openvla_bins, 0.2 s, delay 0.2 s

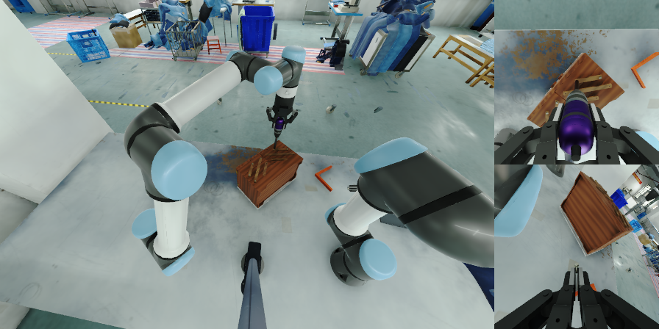R 493 110 761, -83 7 56, -7 -100 3, 3. L 146 -182 750, -1 61 79, 99 13 -8, 35. Camera 856, 0 -60 -80

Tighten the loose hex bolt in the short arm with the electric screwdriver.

103 118 127 111 118 146 8 128 128 128 128 128 128 77
